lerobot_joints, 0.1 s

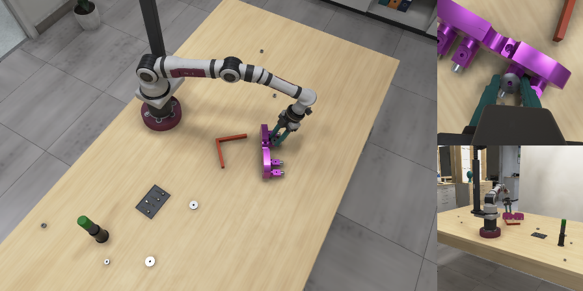R joints -19 73 39 -45 104 115, 484 110 44, -21 -30 -93, -82 58 0, 31. Camera 629 -577 1158, -25 43 -87, 86 51 0
{"j1.pos": -18.9, "j2.pos": 73.4, "j3.pos": 38.7, "j4.pos": -45.4, "j5.pos": 104.1, "j6.pos": 114.6, "grip.pos": 38}

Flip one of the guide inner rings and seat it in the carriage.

{"j1.pos": -18.9, "j2.pos": 73.3, "j3.pos": 39.3, "j4.pos": -45.1, "j5.pos": 103.4, "j6.pos": 115.0, "grip.pos": 26}
